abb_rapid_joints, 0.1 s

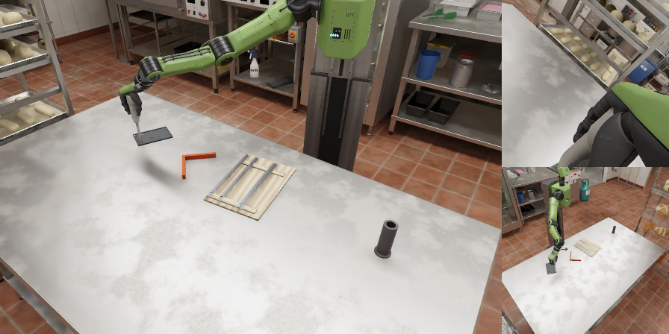R joints 37 51 44 -74 65, 449 -727 156, -3 -8 -100, -9 -99 8, 21, tips 15 17 124, 23 52 125, 6 54 126, -10 43 56. Torso joints 723. Base. Camera 1533 145 845, -76 -27 -59, -33 94 0
MoveAbsJ [37.1,50.6,43.8,-74.4,65.3], vmax, fine, tool0;
g_MoveTo 21.4;
Set_thumb [15.5,16.5,124.2];
Set_index [23.2,52.4,125.3];
Set_middle [5.9,53.5,125.5];
Set_ring [-10.4,43.5,56.0];
Set_torso [722.7];
Set_base [0.0,0.0,0.0];

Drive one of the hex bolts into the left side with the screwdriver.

MoveAbsJ [37.2,51.4,44.7,-76.0,66.0], vmax, fine, tool0;
g_MoveTo 6.3;
Set_thumb [18.3,37.4,120.1];
Set_index [20.1,39.8,119.2];
Set_middle [5.4,44.6,120.6];
